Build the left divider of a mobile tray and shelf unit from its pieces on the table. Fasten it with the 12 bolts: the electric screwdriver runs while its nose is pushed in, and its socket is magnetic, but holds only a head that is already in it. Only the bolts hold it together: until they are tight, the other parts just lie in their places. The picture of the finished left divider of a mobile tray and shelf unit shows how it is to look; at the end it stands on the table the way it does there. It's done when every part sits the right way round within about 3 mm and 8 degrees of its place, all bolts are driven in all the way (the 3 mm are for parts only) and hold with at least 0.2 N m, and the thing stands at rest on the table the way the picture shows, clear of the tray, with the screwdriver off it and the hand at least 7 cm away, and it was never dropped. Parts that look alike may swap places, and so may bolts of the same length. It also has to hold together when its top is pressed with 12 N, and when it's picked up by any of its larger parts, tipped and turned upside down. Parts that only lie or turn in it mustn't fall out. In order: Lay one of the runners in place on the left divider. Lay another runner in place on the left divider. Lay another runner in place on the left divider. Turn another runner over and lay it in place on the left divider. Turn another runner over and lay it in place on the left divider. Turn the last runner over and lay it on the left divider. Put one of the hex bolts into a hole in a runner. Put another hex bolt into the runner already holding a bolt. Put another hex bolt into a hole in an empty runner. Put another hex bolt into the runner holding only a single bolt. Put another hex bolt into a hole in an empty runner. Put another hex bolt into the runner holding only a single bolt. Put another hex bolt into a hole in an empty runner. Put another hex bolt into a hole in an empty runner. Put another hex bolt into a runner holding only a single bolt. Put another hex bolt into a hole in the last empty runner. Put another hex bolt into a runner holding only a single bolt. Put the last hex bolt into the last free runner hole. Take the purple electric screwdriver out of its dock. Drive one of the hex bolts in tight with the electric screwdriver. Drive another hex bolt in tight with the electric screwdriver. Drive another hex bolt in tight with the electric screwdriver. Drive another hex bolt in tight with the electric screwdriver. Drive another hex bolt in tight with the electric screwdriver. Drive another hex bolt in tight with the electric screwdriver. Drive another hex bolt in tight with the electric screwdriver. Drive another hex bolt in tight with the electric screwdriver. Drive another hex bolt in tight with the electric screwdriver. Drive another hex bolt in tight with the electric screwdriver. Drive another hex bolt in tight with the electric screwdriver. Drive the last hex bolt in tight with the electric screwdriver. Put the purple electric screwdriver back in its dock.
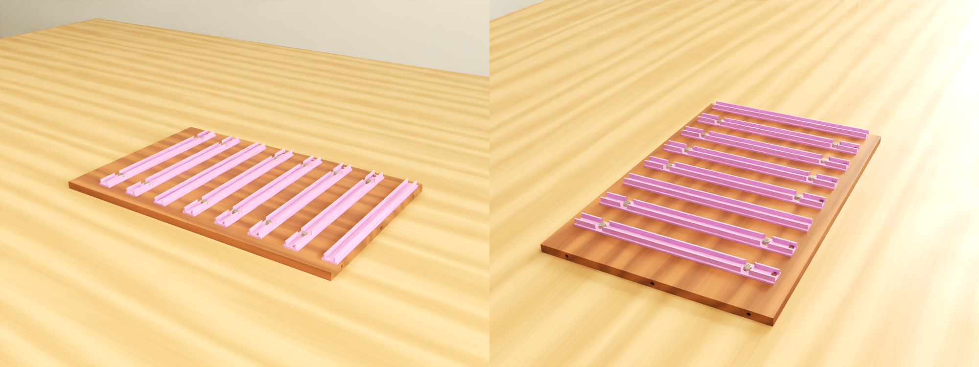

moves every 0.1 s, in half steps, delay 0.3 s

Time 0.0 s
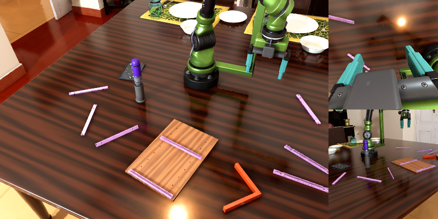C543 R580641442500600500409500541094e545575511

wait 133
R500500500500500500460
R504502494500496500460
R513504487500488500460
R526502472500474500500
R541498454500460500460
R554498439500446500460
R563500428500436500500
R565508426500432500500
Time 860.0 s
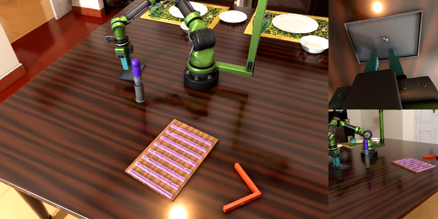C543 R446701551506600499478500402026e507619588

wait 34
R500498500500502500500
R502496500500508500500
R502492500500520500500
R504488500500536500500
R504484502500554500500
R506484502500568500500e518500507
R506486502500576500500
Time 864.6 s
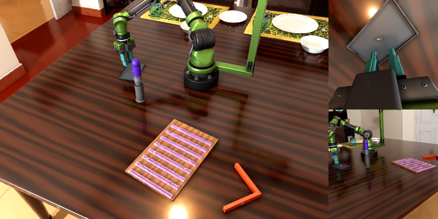C543 R448696551504600495421500438026e511617589

R508496499500580500500
R508496499500582500500
R508498497500582500500e512498503
R506500496498582500500
R506500496498582500500
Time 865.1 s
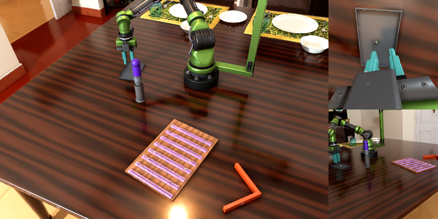C543 R449695551499600494400500508026e515616590

R506498494500582500500
R506498492500582500500e502496498
R506500494500580500500
R504500494500580500500
R504500494500582500500e496494496
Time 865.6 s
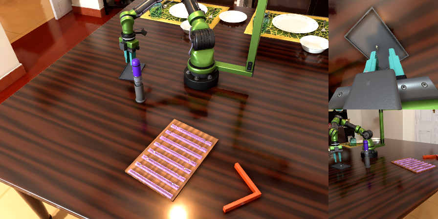C543 R451695550496600496427500569026e518614590

R502500494500582500500
R502500492498582500500
R500500492498582500500e488498495
R500500492500582500500
R500502492500582500500
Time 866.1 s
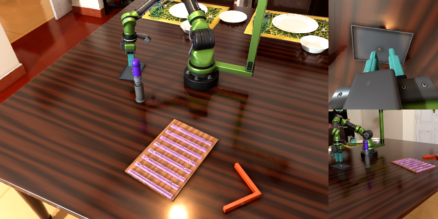C543 R452695548494600501501499600026e518613589

R500502494500582500500e486500495
R500502496500582500500
R498502494500580500500
R496504494500580500500
R496504496500582500500e484508499
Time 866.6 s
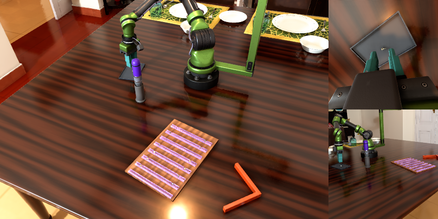C543 R453695546496600505569500572026e514612587

R496506496500582500500
R496508498500582500500
R496510498500580500500
R496512500500580502500e492514503
R498514500500572502500
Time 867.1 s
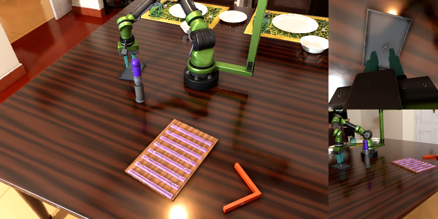C543 R452696545500600507600500506026e510613586

R500516500500560500500
R500516500500542500500
R500512500500524500500
R500508500500512500500
hold
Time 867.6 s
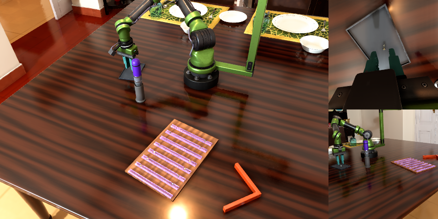C543 R451699545504600505582500443026e507616586

hold
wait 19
R498500500500500500490
R494502496500504500500
R491506491500508500500
R493508492
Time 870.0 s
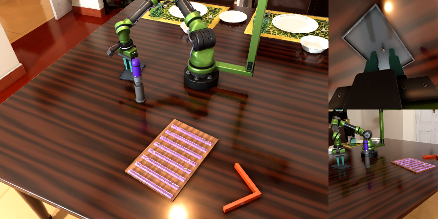C543 R451701545504600505574500433026e507617587

R496508496
R500510500
R500510500
R500510500
R498510500
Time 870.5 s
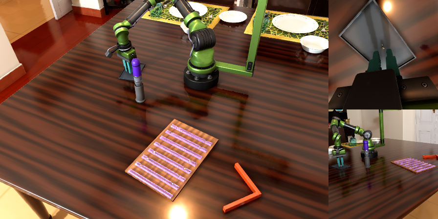C543 R450702543505600505572500431016e504618586

R498508500
hold
hold
hold
hold
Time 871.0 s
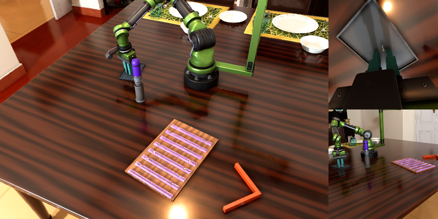C543 R449705544505600505572500430016e504619586

hold
hold
hold
hold
hold
hold
hold
hold
hold
hold
hold
R500502498
R502500498
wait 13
R502498498500502500494
hold
hold
hold
hold
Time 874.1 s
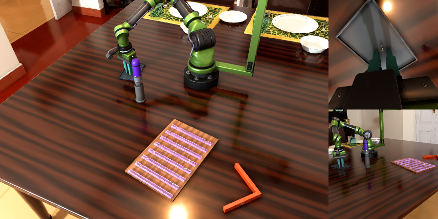C543 R450705543505600505572500430016e504619586

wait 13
R500500500500500500497
hold
hold
R500500500500500500509
R500500500500500500497
hold
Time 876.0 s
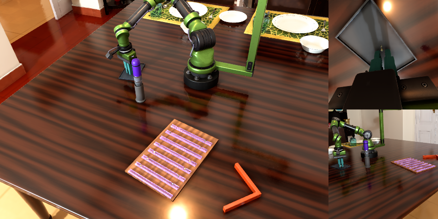C543 R450704543505600505571500430010e504619586

hold
R500500500500500500497
hold
hold
hold
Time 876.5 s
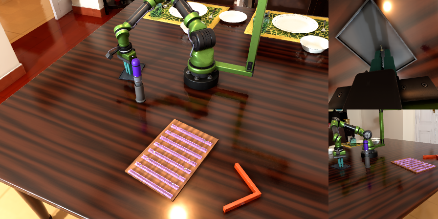C543 R450704543505600505571500430008e504619586

hold
R500500500500500500496
R500500500500500500497
hold
R500500500500500500509
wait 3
R500500500500500500509
hold
